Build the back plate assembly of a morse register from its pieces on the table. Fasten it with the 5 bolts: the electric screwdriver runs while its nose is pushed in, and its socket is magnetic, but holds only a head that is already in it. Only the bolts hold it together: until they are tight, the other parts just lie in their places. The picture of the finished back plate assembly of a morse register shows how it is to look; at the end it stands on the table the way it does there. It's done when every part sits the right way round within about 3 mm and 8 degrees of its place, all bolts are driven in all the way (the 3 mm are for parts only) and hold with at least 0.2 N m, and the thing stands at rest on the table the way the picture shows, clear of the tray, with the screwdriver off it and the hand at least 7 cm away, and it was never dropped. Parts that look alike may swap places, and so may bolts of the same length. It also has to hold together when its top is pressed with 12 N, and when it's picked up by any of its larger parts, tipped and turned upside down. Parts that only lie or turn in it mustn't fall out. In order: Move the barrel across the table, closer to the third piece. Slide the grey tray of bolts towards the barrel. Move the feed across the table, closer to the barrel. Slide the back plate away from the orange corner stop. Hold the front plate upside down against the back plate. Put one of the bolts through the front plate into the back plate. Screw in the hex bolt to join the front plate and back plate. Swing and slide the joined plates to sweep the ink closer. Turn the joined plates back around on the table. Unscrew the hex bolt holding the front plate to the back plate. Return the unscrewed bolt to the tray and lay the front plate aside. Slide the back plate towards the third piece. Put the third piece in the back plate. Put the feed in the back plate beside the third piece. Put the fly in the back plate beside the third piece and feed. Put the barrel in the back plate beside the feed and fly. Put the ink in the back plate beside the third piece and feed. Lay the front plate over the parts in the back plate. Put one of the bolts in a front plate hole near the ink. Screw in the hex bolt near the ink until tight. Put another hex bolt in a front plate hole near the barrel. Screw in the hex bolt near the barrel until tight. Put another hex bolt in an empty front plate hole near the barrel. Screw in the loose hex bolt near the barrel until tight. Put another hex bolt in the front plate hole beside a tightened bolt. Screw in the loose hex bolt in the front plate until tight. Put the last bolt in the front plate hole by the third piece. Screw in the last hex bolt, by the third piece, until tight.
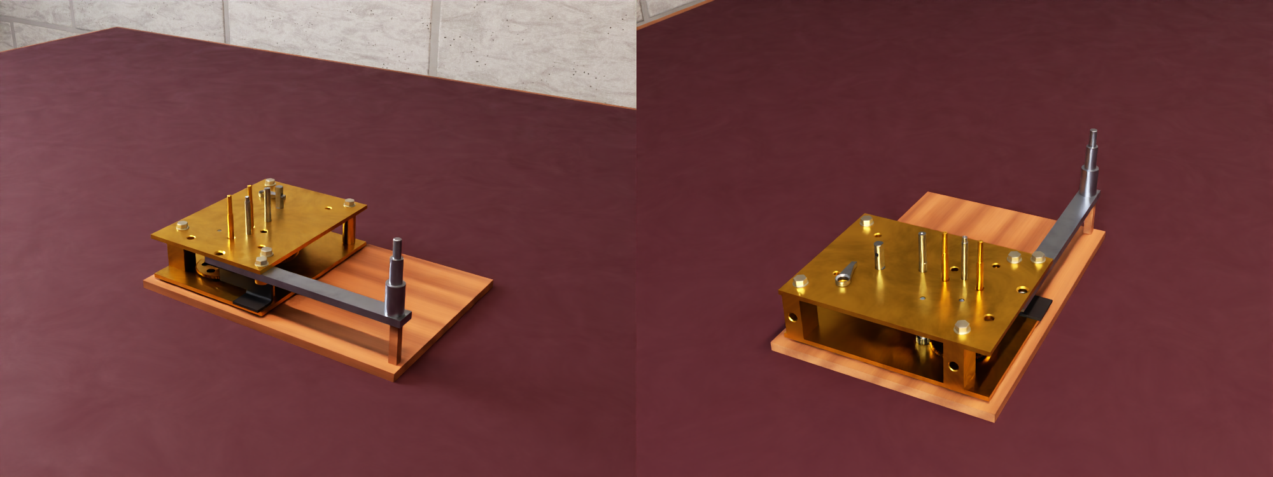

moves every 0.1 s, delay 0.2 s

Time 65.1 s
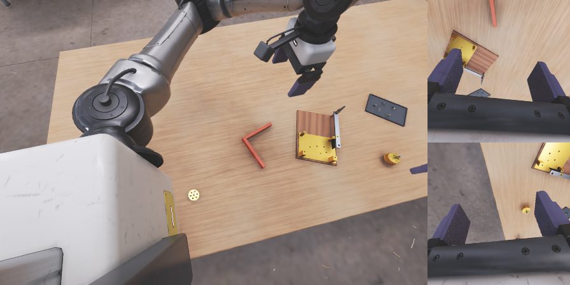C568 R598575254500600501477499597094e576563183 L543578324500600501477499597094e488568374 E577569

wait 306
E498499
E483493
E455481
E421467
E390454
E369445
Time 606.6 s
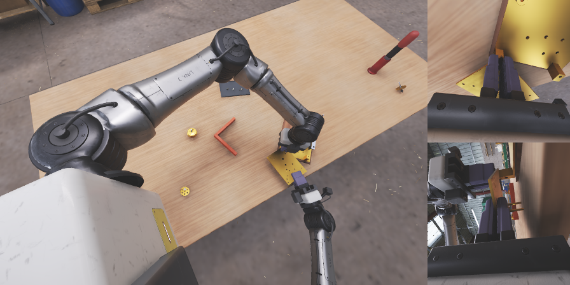C568 R578662284469500595500600500003e563633170 L570660310500600500594500465006e505578343 E562568

L500500500500558500500
L500500500500558500514e501497499
L500500500500544500506
L501500500500521500500
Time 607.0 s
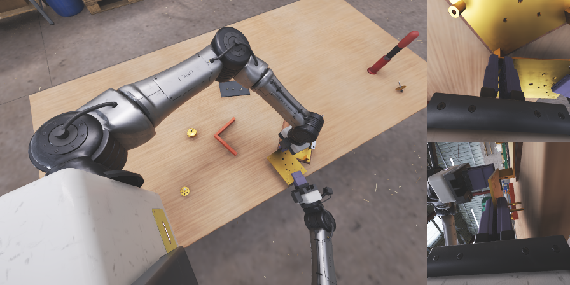C568 R578662285469500595500600500003e563633170 L571660311500600500534500406006e505577343 E562568

hold
hold
hold
hold
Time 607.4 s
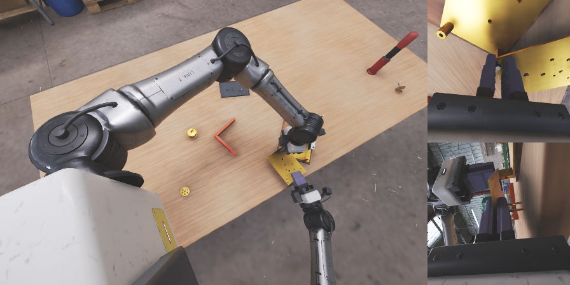C568 R578663285469500595500600500003e563633171 L571661310500600500505500400012e506577342 E562568

hold
hold
hold
hold
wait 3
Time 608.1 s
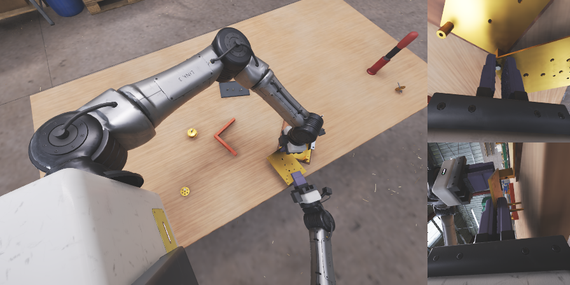C568 R578663285469500595500600500003e563633171 L571661310500600500506500400012e506577342 E562568

hold
hold
hold
hold
hold
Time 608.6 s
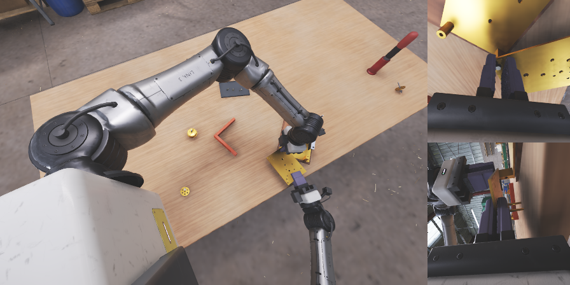C568 R578663285469500595500600500003e563633171 L571661310500600500506500400012e506577342 E562568

hold
hold
hold
hold
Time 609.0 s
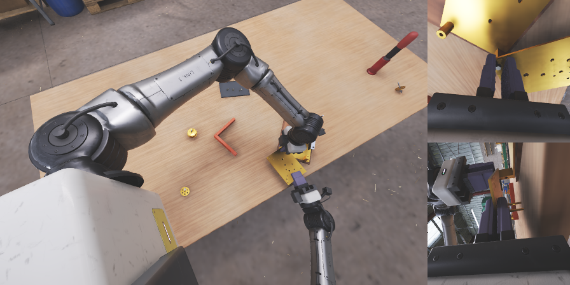C568 R578663285469500595500600500003e563633171 L571661310500600500506500400012e506577342 E562568

hold
hold
hold
hold
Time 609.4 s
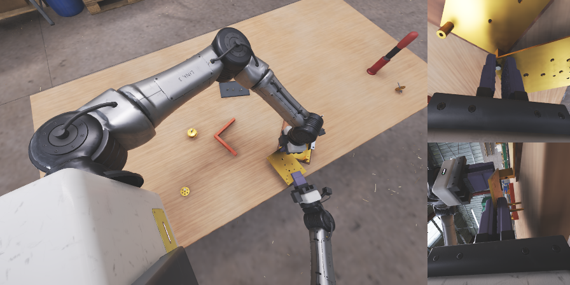C568 R578663285469500595500600500003e563633171 L571661310500600500506500400012e506577342 E562568

hold
hold
hold
hold
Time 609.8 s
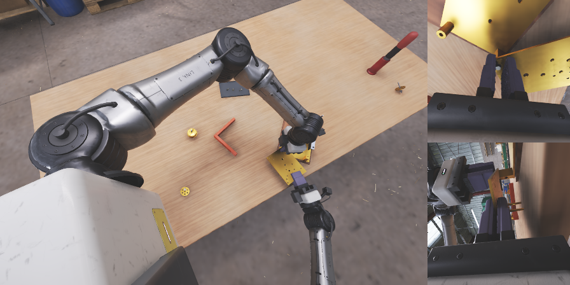C568 R578663285469500595500600500003e563633171 L571661310500600500506500400012e506577342 E562568

hold
hold
hold
hold
